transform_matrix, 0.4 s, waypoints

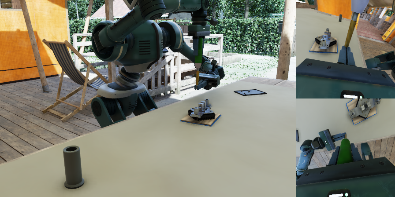R 344 62 256, 1 -1 -100, 0 -100 1, 32. L 345 68 94, 3 -98 -19, -100 -3 0, 2. Base. Camera 1005 -1003 379, -65 71 -26, 74 67 -1
right matrix: 1.000 -0.003 0.006 0.344 -0.003 -1.000 -0.005 0.062 0.006 0.005 -1.000 0.256; gripper: 0.032
left matrix: 0.007 -0.999 0.032 0.345 -0.187 -0.033 -0.982 0.068 0.982 0.001 -0.187 0.094; gripper: 0.002
base: 0.000 0.000 0.000

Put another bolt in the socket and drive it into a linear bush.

right matrix: 1.000 0.002 0.005 0.347 0.002 -1.000 0.000 0.052 0.005 0.000 -1.000 0.265; gripper: 0.000
left matrix: 0.010 -0.999 0.032 0.345 -0.187 -0.033 -0.982 0.069 0.982 0.003 -0.187 0.095; gripper: 0.000
